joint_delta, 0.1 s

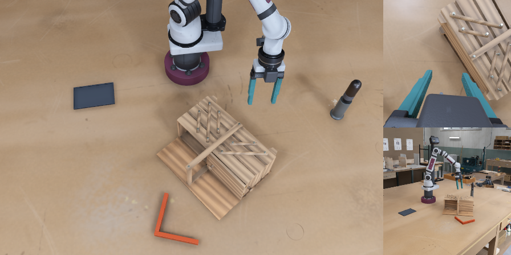R joints -40 11 119 -30 50 42, 304 194 190, 24 -5 -97, -6 -100 4, 60. Camera 879 -82 1090, -49 5 -87, 13 99 -1

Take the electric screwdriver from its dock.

R446550417511533480500
